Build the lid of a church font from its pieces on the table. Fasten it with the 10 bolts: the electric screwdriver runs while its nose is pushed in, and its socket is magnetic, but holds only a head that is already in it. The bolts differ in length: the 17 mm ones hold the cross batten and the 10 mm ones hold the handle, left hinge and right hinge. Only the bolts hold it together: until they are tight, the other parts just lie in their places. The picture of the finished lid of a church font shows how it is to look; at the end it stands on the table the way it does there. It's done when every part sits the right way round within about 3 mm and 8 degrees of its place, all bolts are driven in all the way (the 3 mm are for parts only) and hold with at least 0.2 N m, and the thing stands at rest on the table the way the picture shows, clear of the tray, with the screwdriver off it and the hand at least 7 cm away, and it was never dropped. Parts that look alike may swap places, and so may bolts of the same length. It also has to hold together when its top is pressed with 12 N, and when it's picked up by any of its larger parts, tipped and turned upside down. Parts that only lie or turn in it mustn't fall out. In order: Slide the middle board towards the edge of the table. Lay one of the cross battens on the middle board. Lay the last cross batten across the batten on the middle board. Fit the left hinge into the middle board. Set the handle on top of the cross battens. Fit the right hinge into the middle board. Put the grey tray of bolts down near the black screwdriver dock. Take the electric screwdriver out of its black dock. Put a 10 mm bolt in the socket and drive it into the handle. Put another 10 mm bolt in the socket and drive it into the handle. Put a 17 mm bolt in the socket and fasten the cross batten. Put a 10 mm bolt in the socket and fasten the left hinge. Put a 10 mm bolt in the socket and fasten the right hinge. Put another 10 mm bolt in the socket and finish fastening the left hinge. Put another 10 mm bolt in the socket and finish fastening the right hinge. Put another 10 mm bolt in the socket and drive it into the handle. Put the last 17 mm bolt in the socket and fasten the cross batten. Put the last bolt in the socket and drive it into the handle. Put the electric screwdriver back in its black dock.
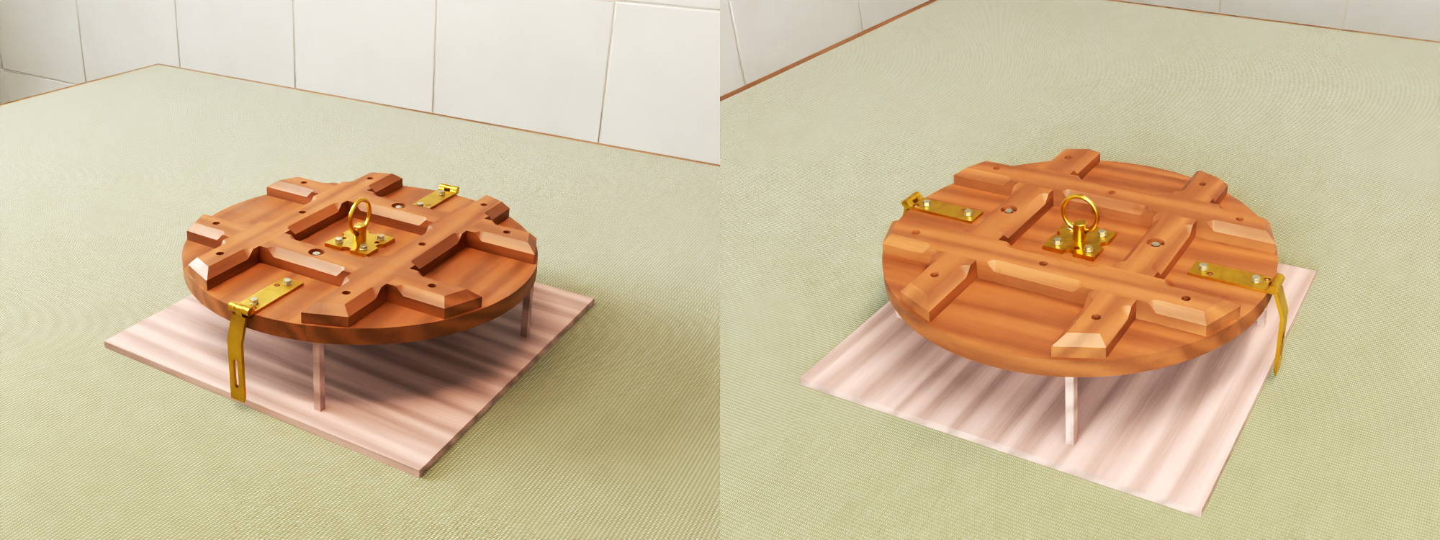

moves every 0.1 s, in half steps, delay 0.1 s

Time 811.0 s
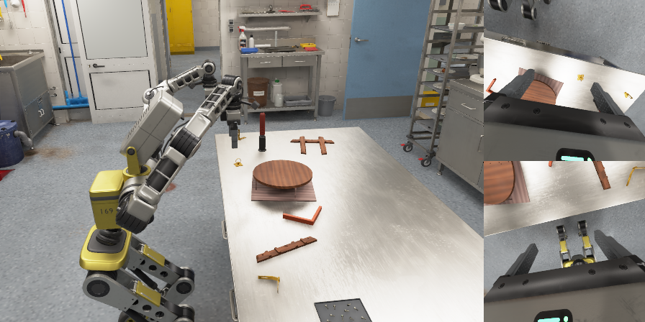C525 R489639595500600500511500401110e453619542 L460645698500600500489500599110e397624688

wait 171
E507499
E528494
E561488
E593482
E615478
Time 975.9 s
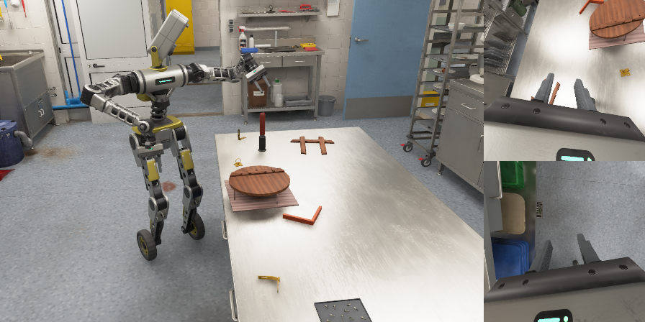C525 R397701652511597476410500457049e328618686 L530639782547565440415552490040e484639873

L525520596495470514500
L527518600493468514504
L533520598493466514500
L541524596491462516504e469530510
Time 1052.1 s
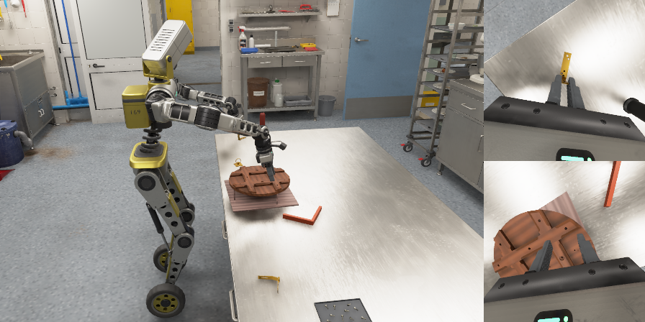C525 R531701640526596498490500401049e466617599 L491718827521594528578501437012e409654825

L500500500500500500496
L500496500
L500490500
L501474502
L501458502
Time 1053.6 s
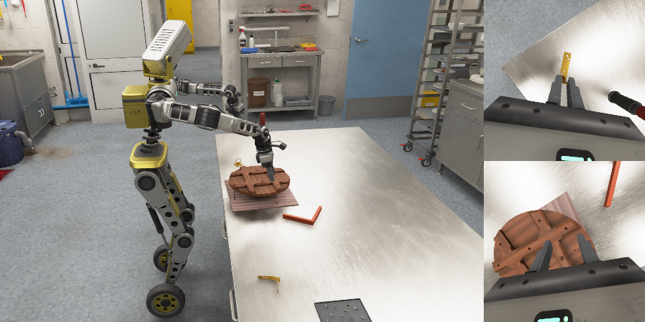C525 R531701640526596498490500401049e466617599 L491701827521594528578501437012e409647828

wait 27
E496500
E478501
E448503
E414505
E385506
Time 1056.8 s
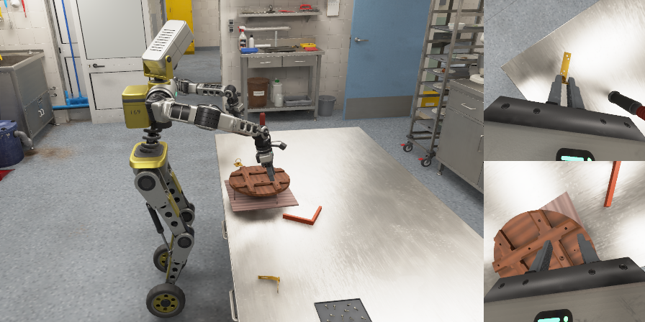C525 R531701640526596498490500401049e466617599 L491701827521594528578501437012e409647828

E368507
E364507
E376506
E401505
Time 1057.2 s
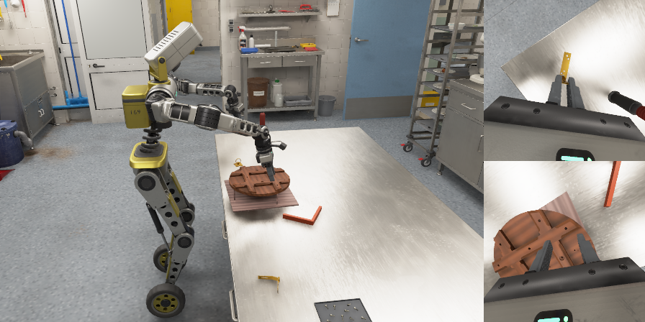C525 R531701640526596498490500401049e466617599 L491701827521594528578501437012e409647828

E437503
hold
hold
hold
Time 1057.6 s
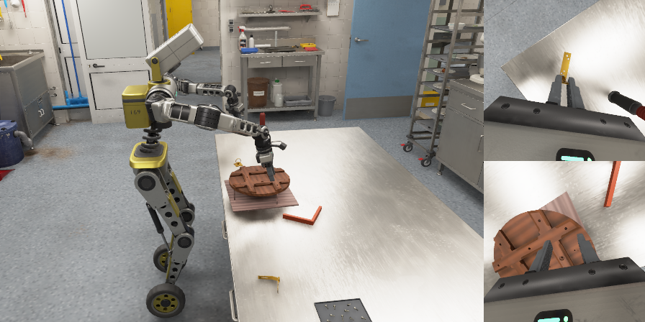C525 R531701640526596498490500401049e466617599 L491701827521594528578501437012e409647828

hold
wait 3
R498498504500496500500 L501500492496500500500
R493494514502490498500 L502500478488498501500
R486490527504478496503 L503500454476496500500
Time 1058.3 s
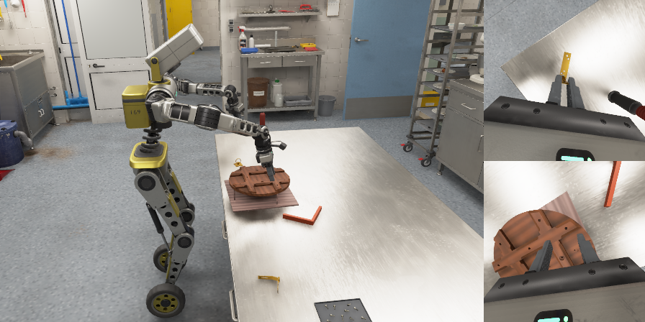C525 R530701640526596498491500400049e466617599 L491701827521594527578500437012e409647828

R475484544508464495500 L508498424462494499500
R468480558510452495494 L509496402452492500500
R463478563511448493500 L510494390446492502500
R461478565511446493495e487494487 L508492386444492502500
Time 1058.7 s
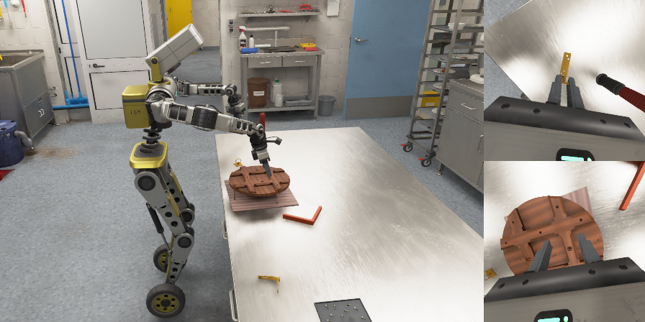C525 R526698649529595510516505401050e464617596 L492700812521598503581484443012e410650826

R461476565513446493500 L504492386442492504500
R461476565513446493500 L502490386441492508500
R459478565511446491500 L504490386443494510500
R461476563511446487500 L506488388445494510500
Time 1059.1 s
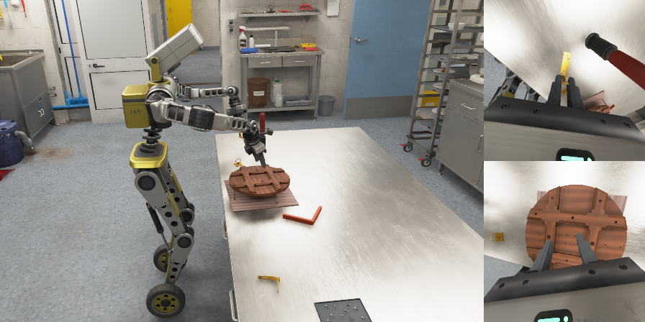C525 R517693663526592529554511416045e461616593 L493698787518591463585466459012e413657822

R461474563513448483500e496500496 L504486390445494512500e515552463
R461474563514452479500 L502486390443496514500
R463476563514452475500 L502490390445498516500
R463476565514452473500 L504488392445500518500
